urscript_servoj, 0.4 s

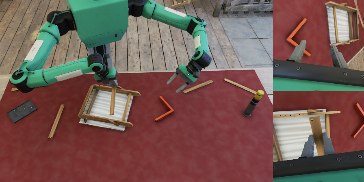R joints 76 41 -72 120 -91 81 -76, 486 -73 178, 1 37 -93, 46 82 33, 21. L joints 70 51 -64 89 -65 75 -13, 640 219 191, -1 -70 -71, -70 -50 51, 60. Torso joints 562. Base. Camera 1300 -302 1136, -58 26 -77, 40 91 1
servoj([1.3276, 0.7157, -1.2541, 2.0922, -1.5830, 1.4196, -1.3253]) # right
rq_move(206) # right
servoj([1.2295, 0.8907, -1.1155, 1.5449, -1.1361, 1.3159, -0.2216]) # left
rq_move(116) # left
set_torso([0.562])
set_base([0.000, 0.000, 0.0000])

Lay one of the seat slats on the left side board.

servoj([1.3859, 0.5885, -1.4248, 2.0986, -1.6844, 1.6588, -1.0364]) # right
rq_move(215) # right
servoj([1.2890, 0.9808, -1.2345, 1.6541, -1.3999, 1.4574, -0.5223]) # left
set_base([0.000, 0.000, 0.0001])
